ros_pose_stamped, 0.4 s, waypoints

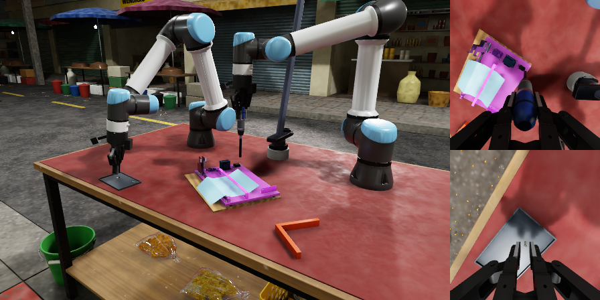R 604 -387 49, 8 -10 -99, -83 -56 -1, 15. L 248 -50 243, 1 -1 -100, -100 -5 -1, 29. Camera 1262 600 482, -77 -55 -31, -58 81 0
right_pose: {position: {x: 0.6044, y: -0.3873, z: 0.0494}, orientation: {x: 0.882, y: -0.466, z: 0.061, w: 0.027}}
right_gripper: {position: 0.0151}
left_pose: {position: {x: 0.2479, y: -0.0498, z: 0.2425}, orientation: {x: 0.724, y: -0.689, z: 0.007, w: 0.002}}
left_gripper: {position: 0.0292}

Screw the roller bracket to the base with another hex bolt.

right_pose: {position: {x: 0.6056, y: -0.3891, z: 0.0520}, orientation: {x: 0.881, y: -0.465, z: 0.080, w: 0.038}}
right_gripper: {position: 0.0105}
left_pose: {position: {x: 0.2477, y: -0.0494, z: 0.2427}, orientation: {x: 0.724, y: -0.689, z: 0.007, w: 0.002}}
left_gripper: {position: 0.0000}
